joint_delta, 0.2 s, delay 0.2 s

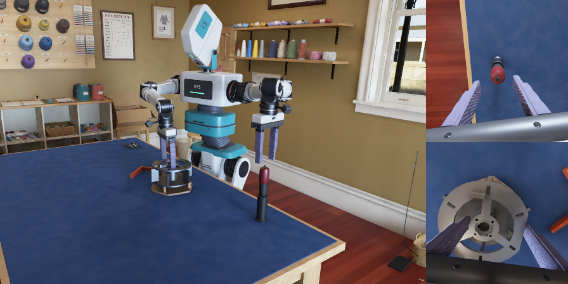R joints 89 -12 -97 55 -83 84 90, 467 115 119, -6 2 -100, -40 -92 0, 110. L joints 112 67 -108 52 95 -97 66, 459 622 247, 0 0 -100, 99 -12 0, 66. Torso joints 354. Base. Camera 1505 1232 622, -75 -61 -26, -64 77 3

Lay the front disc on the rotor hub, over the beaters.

R500498499500500501501490 L501502500504499500502500
